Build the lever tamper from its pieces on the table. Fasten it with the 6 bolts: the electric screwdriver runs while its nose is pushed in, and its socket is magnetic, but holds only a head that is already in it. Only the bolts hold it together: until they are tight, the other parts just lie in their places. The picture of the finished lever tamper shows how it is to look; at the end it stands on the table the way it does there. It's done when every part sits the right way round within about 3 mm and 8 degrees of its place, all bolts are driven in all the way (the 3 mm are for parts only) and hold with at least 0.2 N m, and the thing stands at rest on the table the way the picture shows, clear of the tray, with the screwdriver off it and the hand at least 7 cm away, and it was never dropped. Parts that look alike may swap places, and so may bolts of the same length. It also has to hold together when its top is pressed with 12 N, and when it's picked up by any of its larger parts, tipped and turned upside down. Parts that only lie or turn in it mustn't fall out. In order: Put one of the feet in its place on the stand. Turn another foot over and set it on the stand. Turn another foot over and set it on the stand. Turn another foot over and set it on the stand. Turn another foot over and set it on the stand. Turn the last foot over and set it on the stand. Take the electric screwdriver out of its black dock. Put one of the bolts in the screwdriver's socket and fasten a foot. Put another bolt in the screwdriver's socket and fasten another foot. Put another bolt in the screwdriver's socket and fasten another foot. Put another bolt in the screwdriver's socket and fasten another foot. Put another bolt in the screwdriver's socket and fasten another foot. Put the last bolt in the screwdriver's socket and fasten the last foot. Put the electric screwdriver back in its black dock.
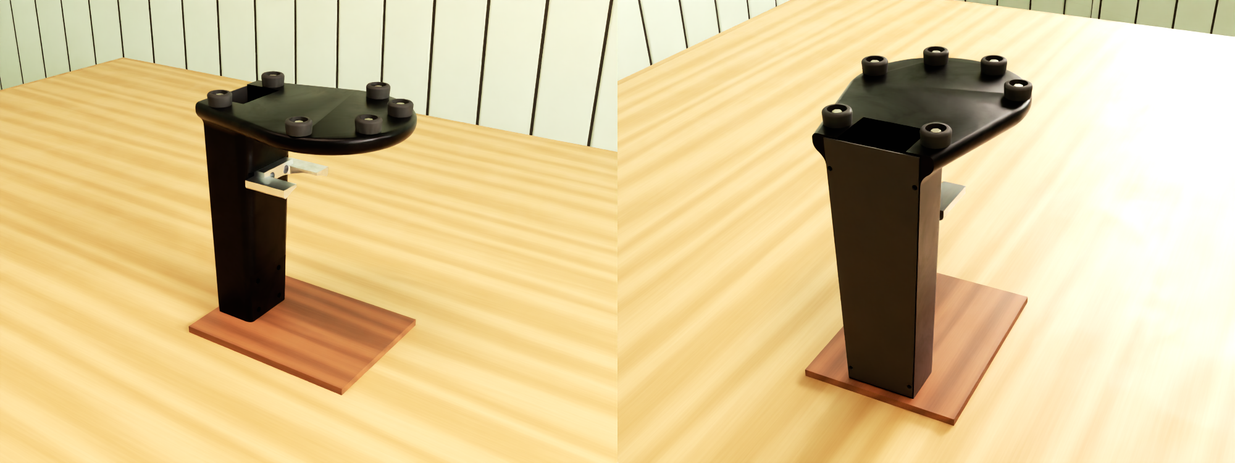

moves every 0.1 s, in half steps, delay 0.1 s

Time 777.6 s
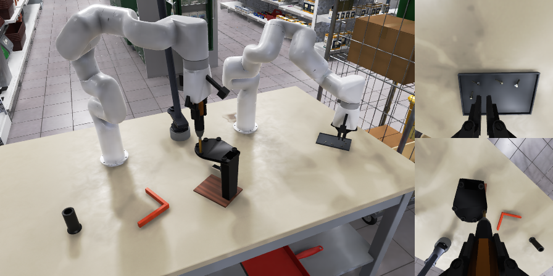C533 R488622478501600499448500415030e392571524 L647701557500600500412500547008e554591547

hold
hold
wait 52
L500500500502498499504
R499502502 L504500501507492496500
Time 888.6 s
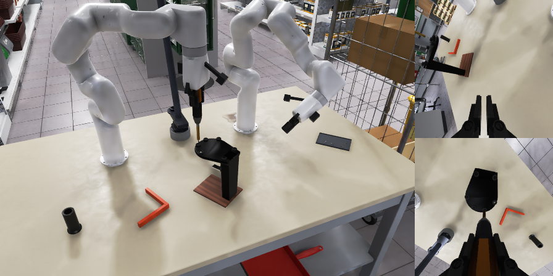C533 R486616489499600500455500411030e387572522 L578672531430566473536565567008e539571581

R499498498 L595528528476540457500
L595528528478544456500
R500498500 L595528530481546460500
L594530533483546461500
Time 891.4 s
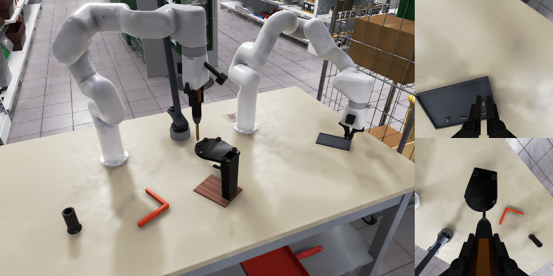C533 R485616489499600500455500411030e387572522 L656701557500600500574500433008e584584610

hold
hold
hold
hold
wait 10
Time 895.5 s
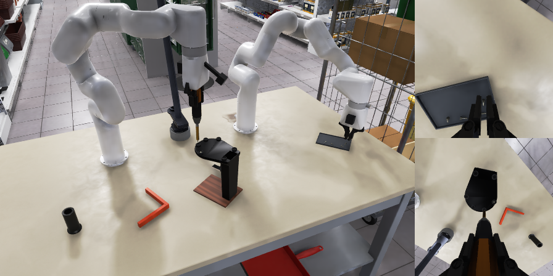C533 R485616489499600500455500411030e387572522 L656701557500600500574500433008e584584610

hold
hold
hold
R500500500 L498500499497504503505
R502502499 L495500497489508511500e509510516
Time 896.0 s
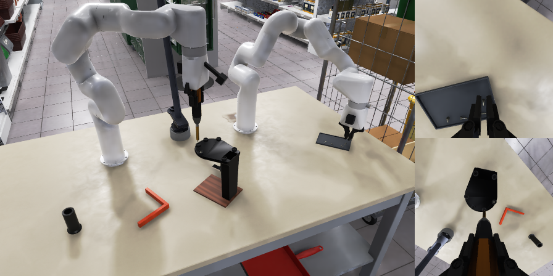C533 R485616489499600500455500411030e387572522 L656701557499600499574500433008e584584610

R504506499 L495502495478512525500
R504508501 L491500490466518536500
R502508501 L489500489460522544500
R502506499 L490502486461524546500
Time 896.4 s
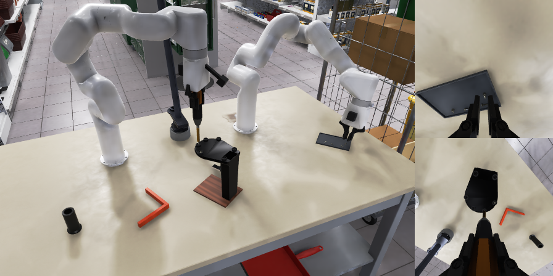C533 R486618489499600500455500411030e387571522 L654701556478596482566501425013e589590618

R499504498 L491506488469520539500e552576523
R498502501 L494510493480512526500
R498502501 L497512495489506513500
L498516501498502507500
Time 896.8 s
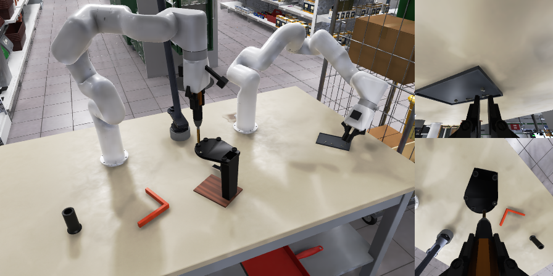C533 R486619489499600500455500411030e387572521 L653703553454583468556499417013e599605625

R500502500 L500510500
hold
L499504502
hold
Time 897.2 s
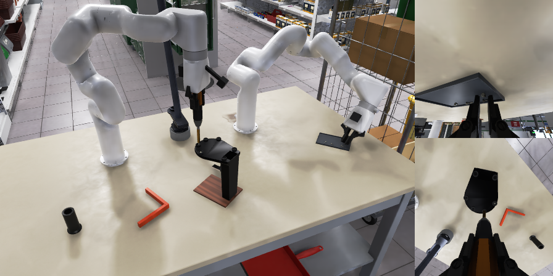C533 R486619489499600500455500411030e387572521 L652705554452582468556500417013e600608625

L500500500500500500493
hold
hold
hold
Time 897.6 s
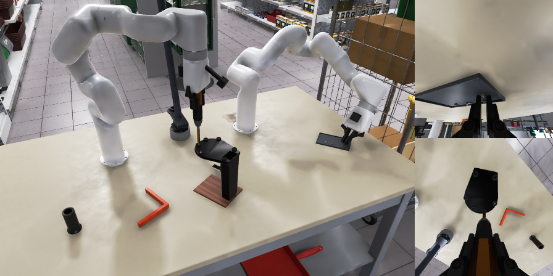C533 R486619489499600500455500411030e387572521 L652705554452582468556500417005e600608625

hold
hold
hold
hold
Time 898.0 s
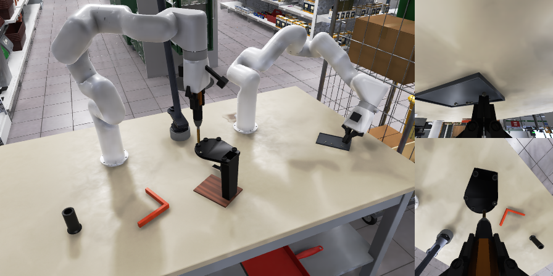C533 R486619489499600500455500411030e387572521 L652705554452582468556500417000e600608625

hold
hold
hold
hold
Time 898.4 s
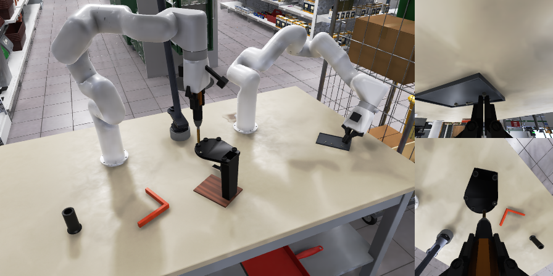C533 R486619489499600500455500411030e387572521 L652705554452582468556500417002e600608625

hold
L500502500500500500497
hold
hold
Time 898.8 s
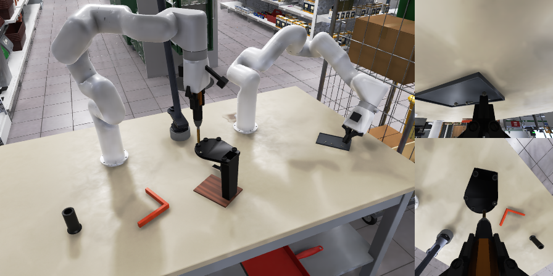C533 R486619489499600500455500411030e387572521 L652705554452582468556500417000e600608625

hold
hold
hold
hold
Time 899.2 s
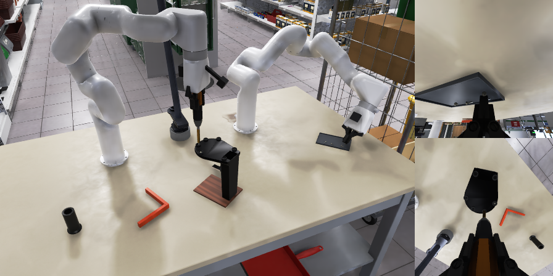C533 R486619489499600500455500411030e387572521 L652705554452582468556500417000e600608625

hold
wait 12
L500502500500500500507
hold
hold
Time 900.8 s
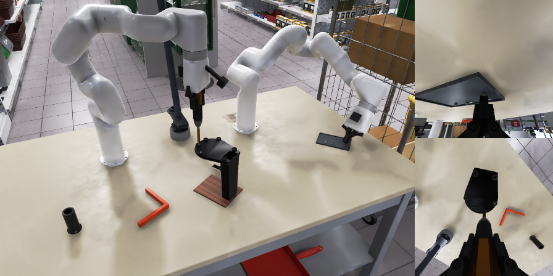C533 R486619489499600500455500411030e387572521 L652705554452582468556500417000e600608625

L500500500
hold
L500498500
L500496500
L502490499
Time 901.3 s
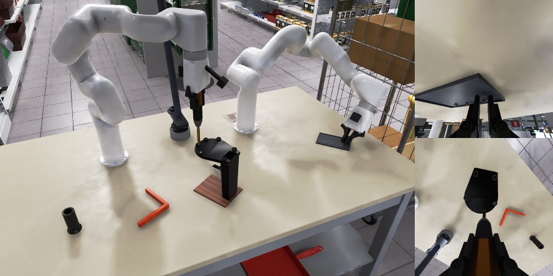C533 R486619489499600500455500411030e387572521 L652705554452582468556500417013e600608625

L502486501503500495500
L503484503509500487500
L505486503515500477500
L508492506524500465500
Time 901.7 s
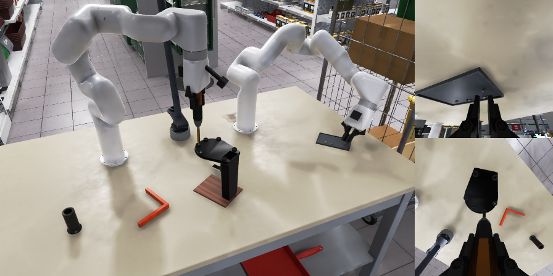C533 R486619489499600500455500411030e387572521 L653702554456585471556500417013e598604625

L513496509529500455500e452426461
L510498508531500454500
L511498509530500457500
L508500508520500468500
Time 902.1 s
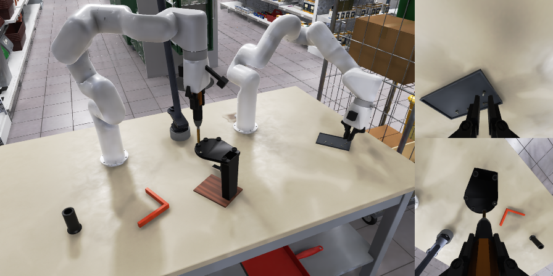C533 R486619489499600500455500411030e387572521 L655701555483598489556500417013e590591617

L505500505511500480500
L501500504506500492500
hold
hold
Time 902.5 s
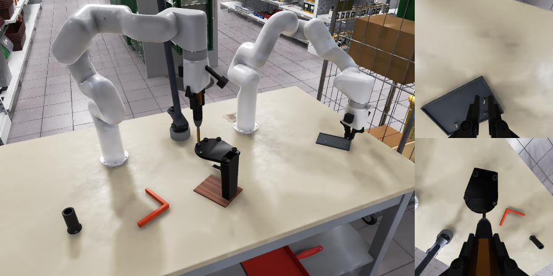C533 R486619489499600500455500411030e387572521 L656701557499600500556500417013e585585612

hold
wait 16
R500498500
R501496502
R501496504
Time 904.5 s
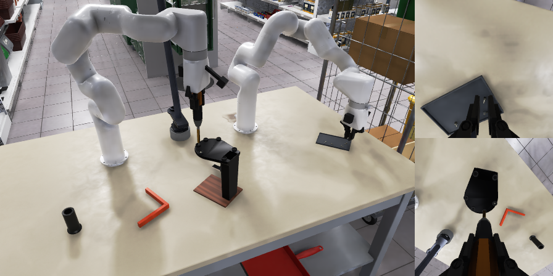C533 R486619489499600500455500411030e387572521 L656701557499600500556500417013e585585612

hold
R498496501
R498496499
R499496496
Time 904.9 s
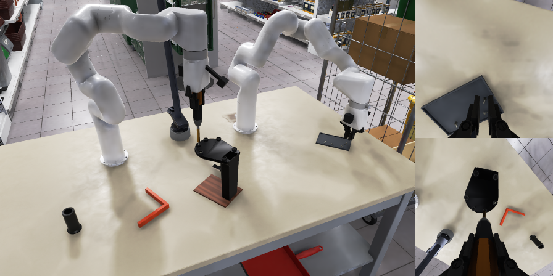C533 R486619490499600500455500411030e387572521 L656701557499600500556500417013e585585612

R503496495
R504498499
R503498505
R500498506
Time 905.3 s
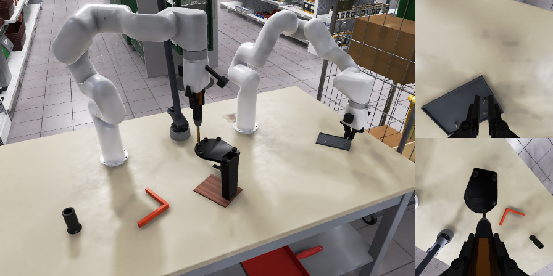C533 R486618489499600500455500411030e387572522 L656701557499600500556500417013e585585612

R494498502
R495498495
R498498492
R505498497
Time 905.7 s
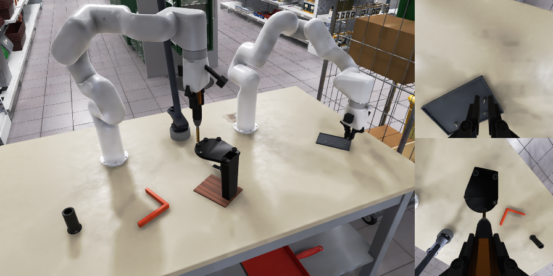C533 R486618489499600500455500411030e386572521 L656701557499600500556500417013e585585612

R506498500
R502498506
R497498503
R494500500
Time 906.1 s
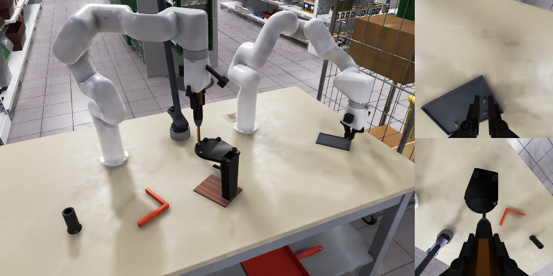C533 R486618490499600500455500411030e387572521 L656701557499600500556500417013e585585612

R495500497
R499500496
R504500499
hold
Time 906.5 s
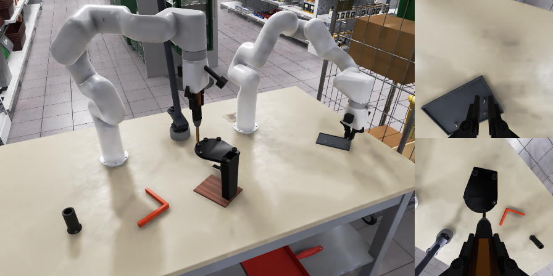C533 R486619489499600500455500411030e386572521 L656701557499600500556500417013e585585612

R500500500
hold
R500500500
hold
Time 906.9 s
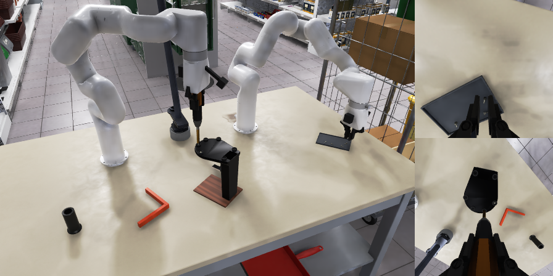C533 R486619489499600500455500411030e387572521 L656701557499600500556500417013e585585612

hold
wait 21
R500500500
R500504500
R500504500e497500503
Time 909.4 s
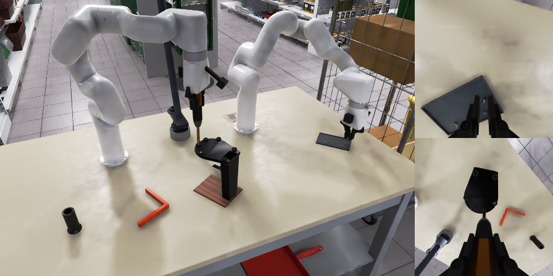C533 R486620489499600500455500411030e386572521 L656701557499600500556500417013e585585612

R500504500
hold
hold
R498500501
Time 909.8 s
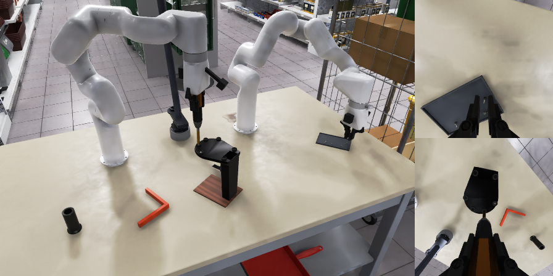C533 R486620489499600500455500411030e386572521 L656701557499600500556500417013e585585612

R496500501
hold
R502500499
R506500498
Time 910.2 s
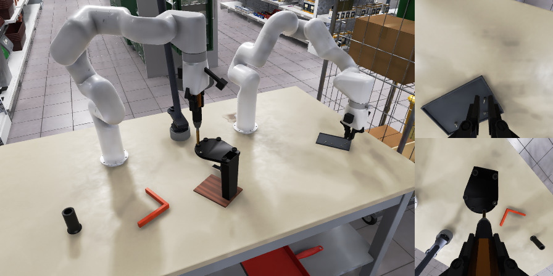C533 R486620489499600500455500411030e385572520 L656701557499600500556500417013e585585612

R506500498
R501500498
R497500497
R495500497
